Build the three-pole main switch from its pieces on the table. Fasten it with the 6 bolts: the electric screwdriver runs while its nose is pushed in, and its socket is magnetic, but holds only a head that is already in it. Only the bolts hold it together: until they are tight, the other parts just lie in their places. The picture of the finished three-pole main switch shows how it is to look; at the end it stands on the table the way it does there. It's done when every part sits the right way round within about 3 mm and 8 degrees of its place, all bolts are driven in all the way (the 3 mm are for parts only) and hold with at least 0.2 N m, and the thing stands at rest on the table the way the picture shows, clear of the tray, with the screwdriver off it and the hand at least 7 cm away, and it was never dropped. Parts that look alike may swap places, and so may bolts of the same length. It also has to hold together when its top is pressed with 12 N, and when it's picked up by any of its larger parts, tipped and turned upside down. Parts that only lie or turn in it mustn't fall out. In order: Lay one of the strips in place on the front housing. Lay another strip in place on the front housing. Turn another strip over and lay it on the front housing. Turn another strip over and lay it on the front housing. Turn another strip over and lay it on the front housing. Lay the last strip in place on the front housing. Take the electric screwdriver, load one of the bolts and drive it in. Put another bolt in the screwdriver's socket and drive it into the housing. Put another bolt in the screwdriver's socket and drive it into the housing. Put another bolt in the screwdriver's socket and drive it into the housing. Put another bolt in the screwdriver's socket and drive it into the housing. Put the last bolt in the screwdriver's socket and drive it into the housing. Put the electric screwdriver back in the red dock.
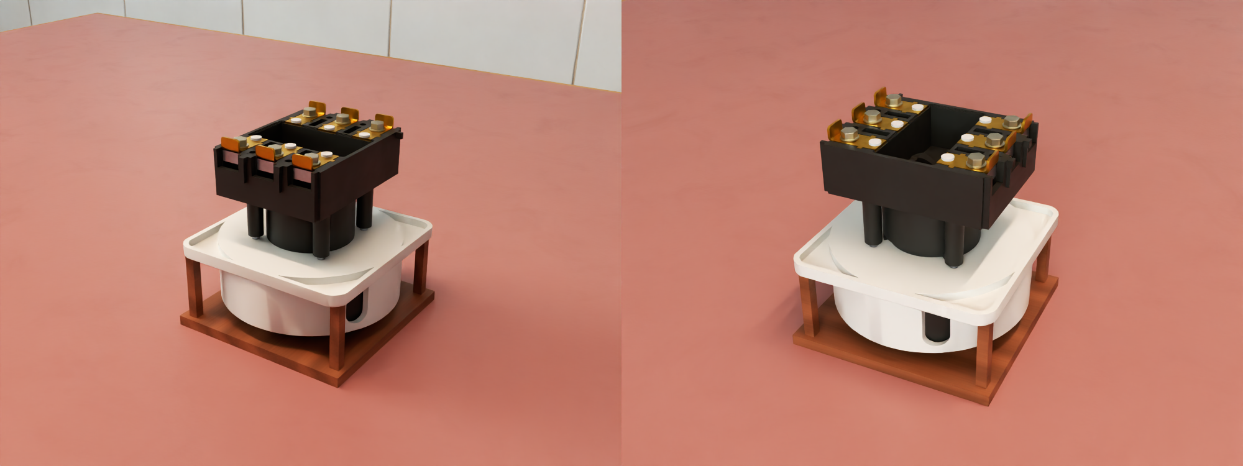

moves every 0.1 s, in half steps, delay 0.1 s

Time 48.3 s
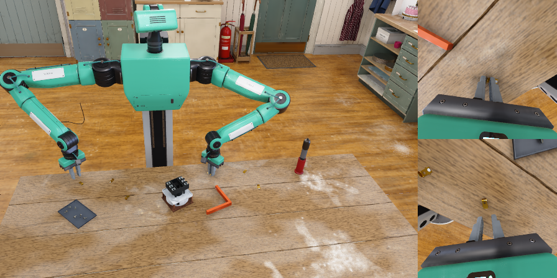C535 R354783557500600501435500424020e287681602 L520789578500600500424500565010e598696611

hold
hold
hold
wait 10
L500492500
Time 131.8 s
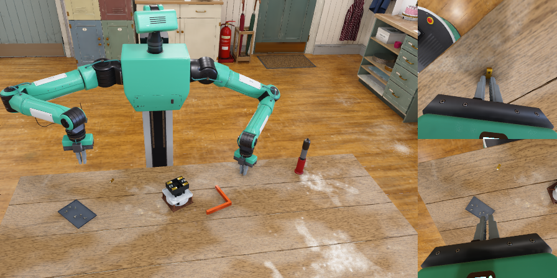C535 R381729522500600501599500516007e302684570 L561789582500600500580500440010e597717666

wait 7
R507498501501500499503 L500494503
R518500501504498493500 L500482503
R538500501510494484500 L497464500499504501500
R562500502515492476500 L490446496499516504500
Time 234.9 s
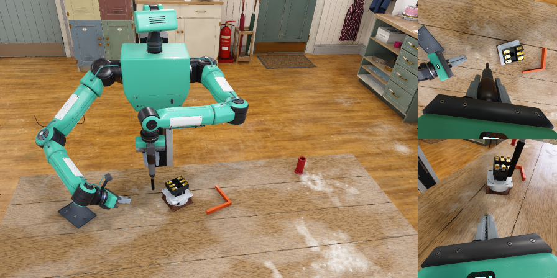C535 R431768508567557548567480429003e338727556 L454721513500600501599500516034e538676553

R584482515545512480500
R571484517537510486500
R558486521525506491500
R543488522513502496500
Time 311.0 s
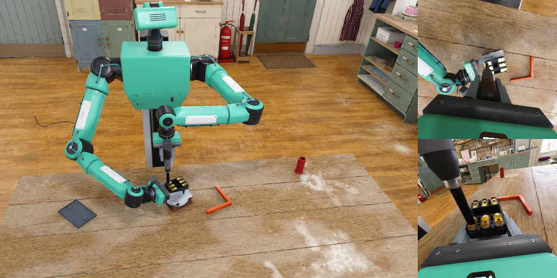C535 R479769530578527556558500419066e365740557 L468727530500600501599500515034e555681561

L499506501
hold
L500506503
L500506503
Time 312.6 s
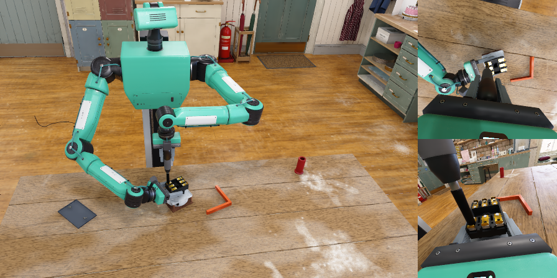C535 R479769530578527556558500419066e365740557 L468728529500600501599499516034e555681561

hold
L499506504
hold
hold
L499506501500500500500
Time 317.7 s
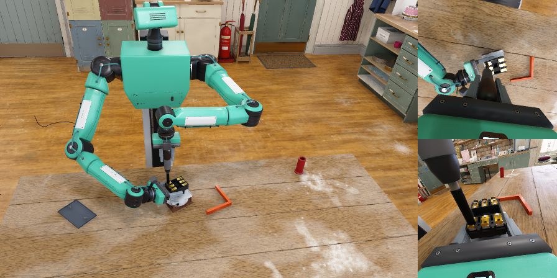C535 R479769530578527556558500419066e365740557 L468728530501600501599499516034e555683561

L500490503
L500484503
L500478503
L499464501
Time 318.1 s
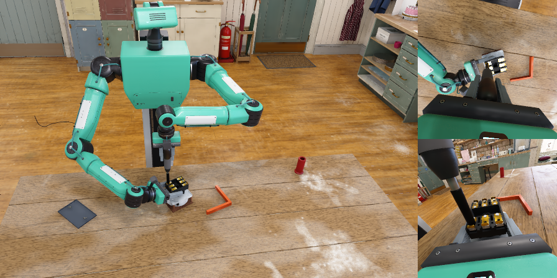C535 R479769530578527556558501419066e365740557 L468727530501600501599499516034e555682561

L499460501
L499464501
R499498501500500500524 L499472501
L500482503
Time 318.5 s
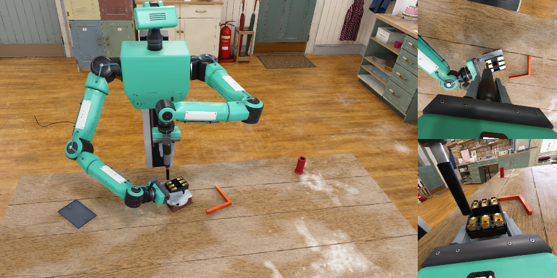C535 R479769530578527556558500419066e365740557 L468720529501600501599499516034e554678560

hold
L500496503
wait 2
R499498501
R490496496
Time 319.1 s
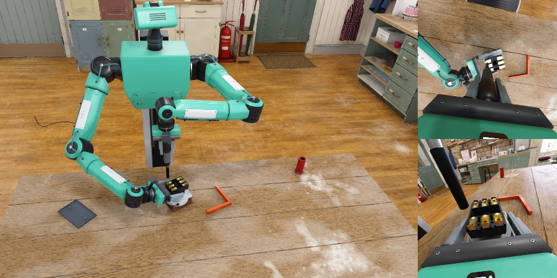C535 R479769530578527556558501419090e365740557 L468718529501600501599499516034e554677560

R479492487
R462486476
R449480469
R446466469
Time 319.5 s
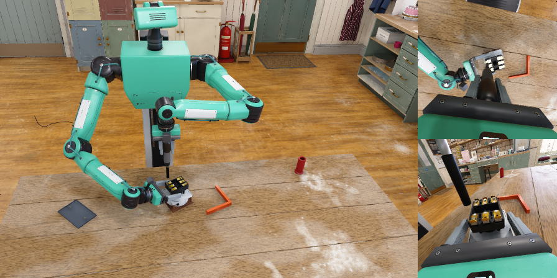C535 R475768527578527556558501419090e362739557 L468718529501600501599499516034e554677560

R446458475500502506460
R432470483499504518460
R412494492495504531460
R405508496495506537460
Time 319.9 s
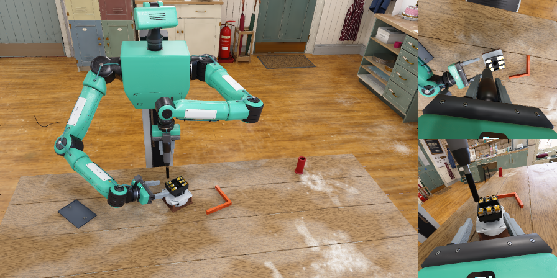C535 R462761521577532555557504418061e353733555 L468718529501600501599499516034e554677560

R404514495495508537470
R402522496495510537500e431454505
R402524496495510537500
R404522495493510535500
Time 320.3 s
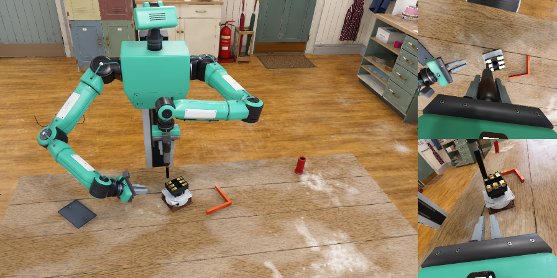C535 R442765520569554549549514414013e336723557 L468718529501600501599499516034e554678560

R405518491493512535500
R404520492492514537500
R404518492490514535500
R402518493490514535500
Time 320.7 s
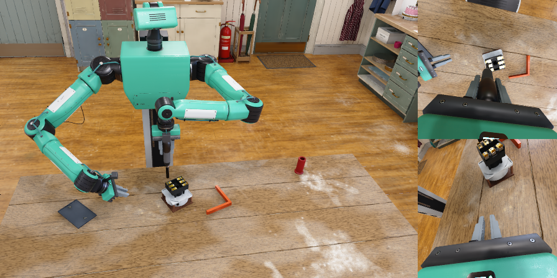C535 R421769518557572540536521409013e324715560 L468718529501600501599499516034e554678560

R402516493489514534500
R404516495489516534500
R404514495487516533500
R401514495487516533500
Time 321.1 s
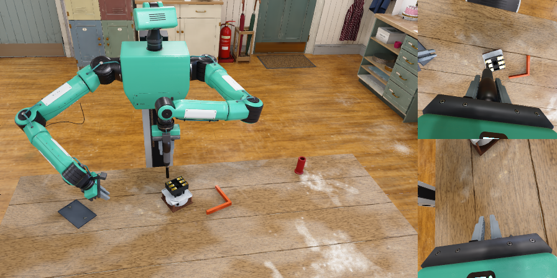C535 R400773516540587528521521405013e314707566 L468718529501600501599499516034e554678560

R400514496486518531500
R401514495486518531500
R404514495485518530500
R412516495485518527500
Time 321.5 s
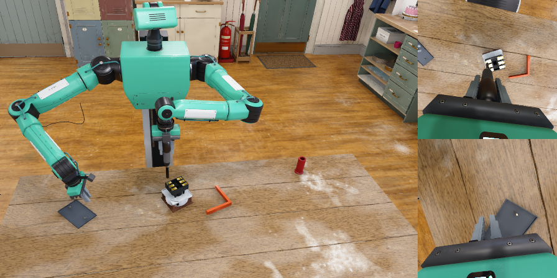C535 R379777515522596515504515401013e305701573 L468718529501600501599499516034e554678560

R419518496487516524500
R434518496489512520500
R445518496490510516500
R463514500492508511500
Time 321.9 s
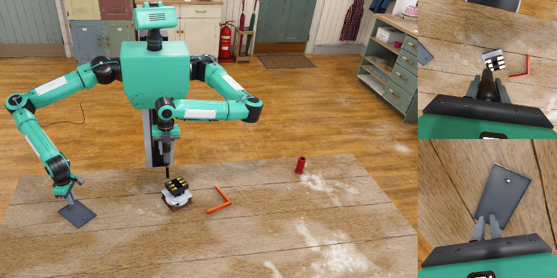C535 R361781514506600504490505401013e300697579 L468718529501600501599499516034e554678560

R476510502494504509500e497494500
R490504501
hold
hold
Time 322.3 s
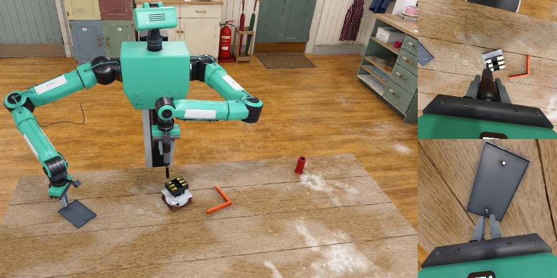C535 R355784513500600500487500401013e299696580 L468718529501600501599499516034e554678560

hold
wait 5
R507500501500502500500
R518504498
R521508498
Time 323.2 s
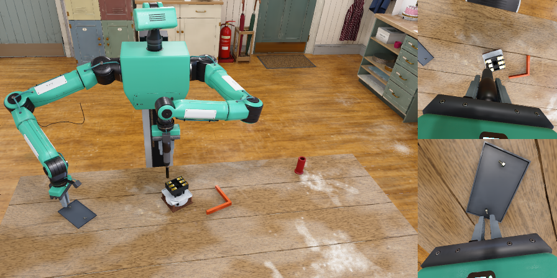C535 R356784513500600500486500401013e299696580 L468718529501600501599499516034e554678560

R517510500
R510512501
R504510501
R501506501
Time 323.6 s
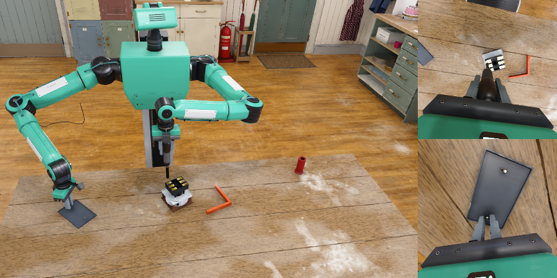C535 R359787513500600500486500401013e301698578 L468718529501600501599499516034e554678560

hold
hold
R501496501499502501487
hold
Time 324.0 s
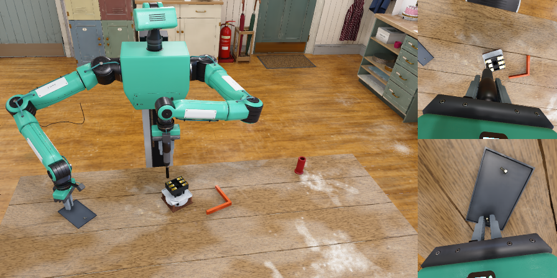C535 R359788512500600500486500401013e301699578 L468718529501600501599499516034e554678560

R500498503500500500500
R500498503
hold
R504496499
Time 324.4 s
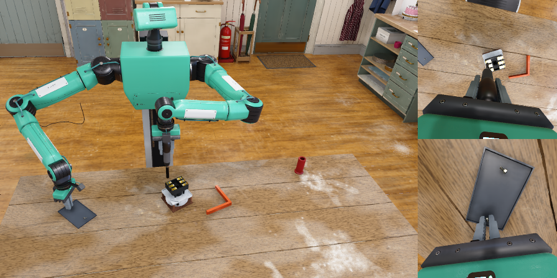C535 R359788513500600500485500401008e301699578 L468718529501600501599499516034e554678560

R508492494
R511494494
R510500496
R507502499
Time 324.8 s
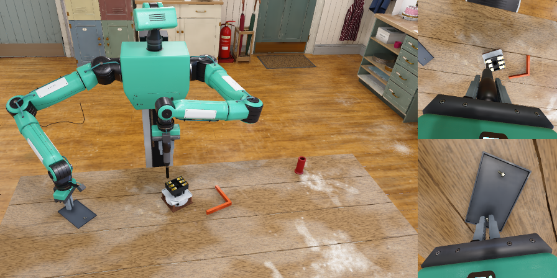C535 R361787511500600500485500401008e302699577 L468718529501600501599499516034e554678560

R503500500500500500515
R501498501500500500505
hold
R497498503
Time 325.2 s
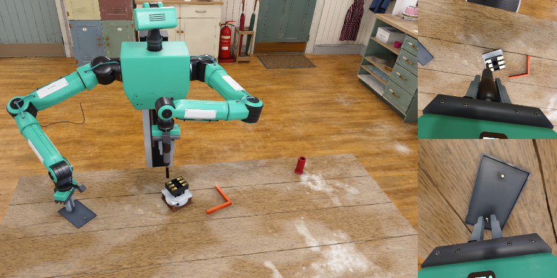C535 R361788511500600500485500401013e303700576 L468718529501600501599499516034e554678560

R492500503
R490502501
R493504501
R497504503
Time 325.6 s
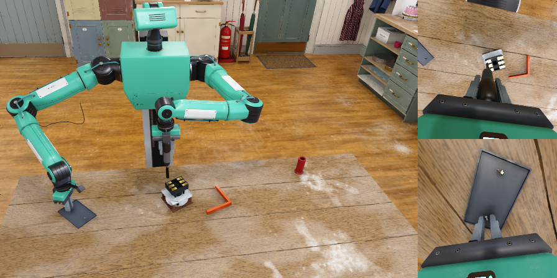C535 R359788511500600500485500401013e302700576 L468718529501600501599499516034e554678560

hold
hold
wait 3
R499502504500500500487
hold
